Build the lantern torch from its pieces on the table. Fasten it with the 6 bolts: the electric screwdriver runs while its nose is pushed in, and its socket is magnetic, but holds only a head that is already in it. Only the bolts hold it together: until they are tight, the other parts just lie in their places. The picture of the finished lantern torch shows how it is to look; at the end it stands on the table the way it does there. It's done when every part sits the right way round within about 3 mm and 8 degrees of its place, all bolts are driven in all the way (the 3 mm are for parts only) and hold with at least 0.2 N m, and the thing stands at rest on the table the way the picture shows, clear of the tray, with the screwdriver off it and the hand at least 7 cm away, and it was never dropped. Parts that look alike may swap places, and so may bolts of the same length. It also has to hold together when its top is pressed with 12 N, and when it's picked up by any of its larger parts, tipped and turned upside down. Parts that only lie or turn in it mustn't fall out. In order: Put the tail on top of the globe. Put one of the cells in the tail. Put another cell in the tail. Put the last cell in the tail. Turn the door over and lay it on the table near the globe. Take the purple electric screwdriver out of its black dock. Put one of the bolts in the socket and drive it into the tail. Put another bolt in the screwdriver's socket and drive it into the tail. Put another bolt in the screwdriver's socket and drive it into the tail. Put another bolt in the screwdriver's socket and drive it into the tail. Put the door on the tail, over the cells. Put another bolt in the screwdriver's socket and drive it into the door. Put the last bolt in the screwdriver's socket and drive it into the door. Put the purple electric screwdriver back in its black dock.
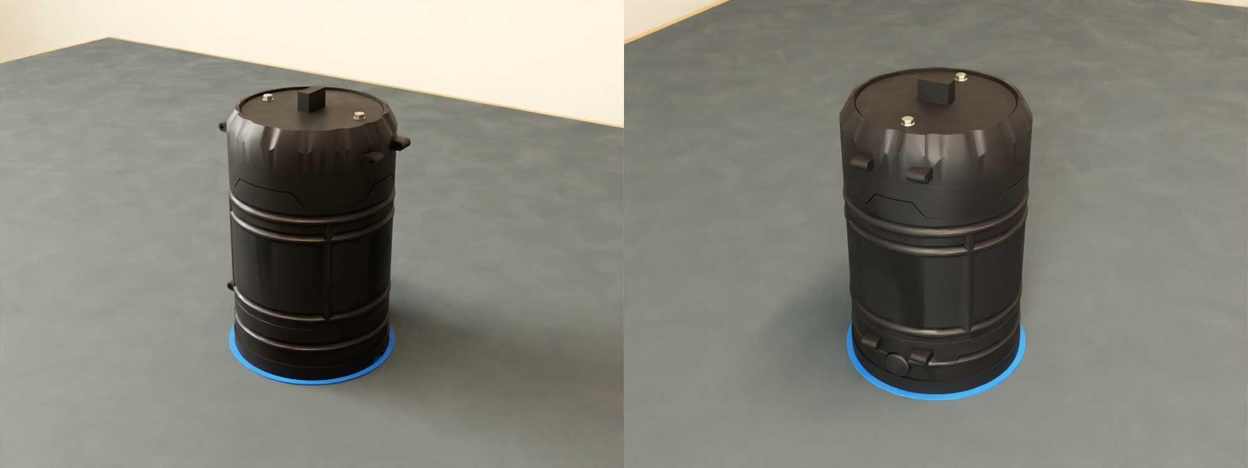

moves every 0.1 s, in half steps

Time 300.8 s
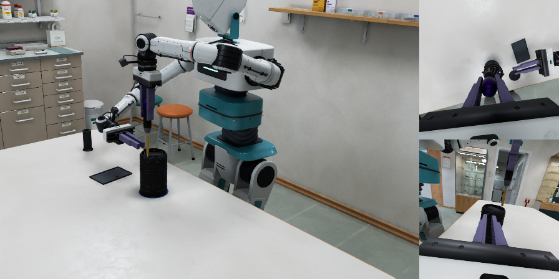C520 R437655659569508428428500430013e428622767 L449616630500600500443500582035e516553596

L500516502
L500510502
L500506500e502496500
L500504500
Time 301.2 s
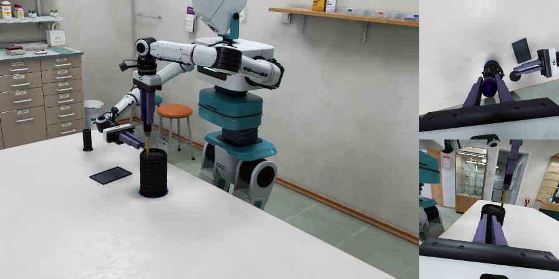C520 R437655659569508428428500430013e428622767 L449619630500600500443500582035e516554596

hold
L500500500
hold
hold
L500500500
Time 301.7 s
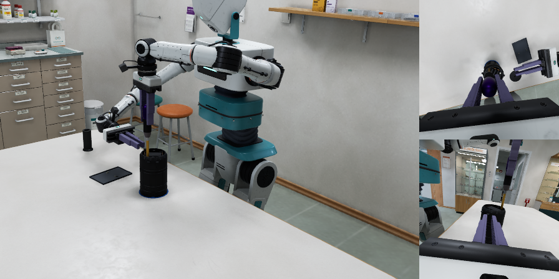C520 R437655659569508428428500430013e428622767 L449620630500600500443500582035e516554596

hold
hold
L500500500
hold
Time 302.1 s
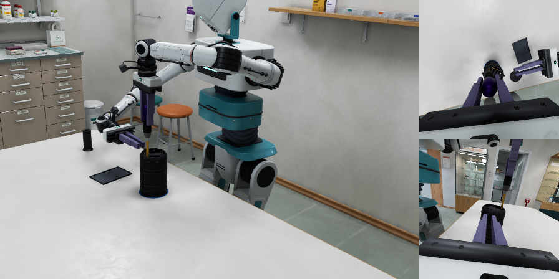C520 R437655659569508428428500430013e428622767 L449620630500600500443500582035e516554596

hold
hold
L500500500
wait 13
R500500500500500500504
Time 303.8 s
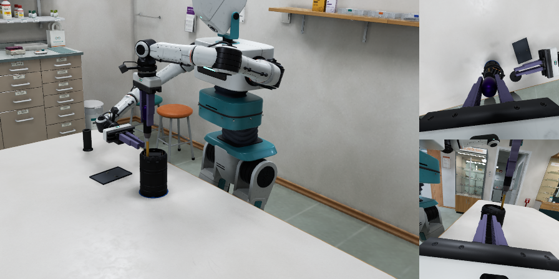C520 R437655659569508428428500430013e428622767 L449621630500600500443500582035e516554596

R504504503506500503500
R505510507513500509508 L500500500
R508520514523502519500e482464529 L500502500
R514534521535502529513 L500504500
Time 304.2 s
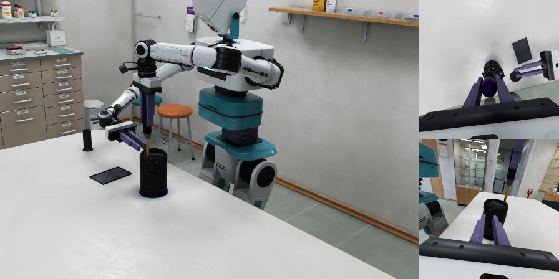C520 R439658661567525430428502431026e426618770 L449621630500600501443500582035e516554596

R519546528548502538500 L500506500
R520554534557502544500 L500508500
R517556540560504548500 L500510500
R516556542560506548500 L500510500
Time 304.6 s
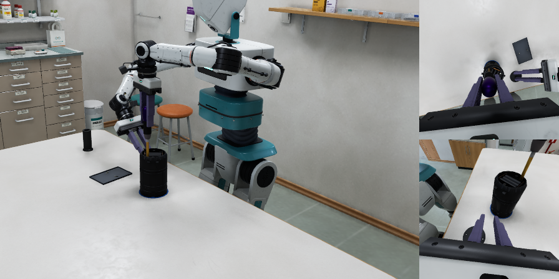C520 R443670669549572450425506435026e419603775 L449622630500600500443500582035e515555596

R514554543558508550500 L500510500
R510554545557508552500 L500510500
R506548542554510549500
R503540535547510544500 L500510500
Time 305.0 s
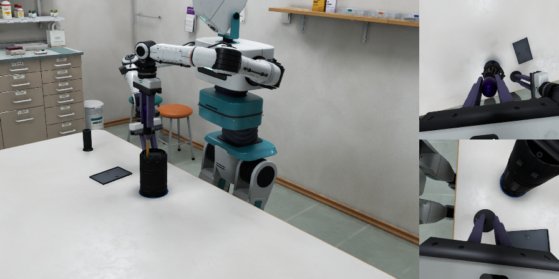C520 R446681679514598484419502441026e414594761 L449622630500600500443500582035e515555596

R501530529536508534500
R502518519524504523500
R502510511514502513500
L500510500
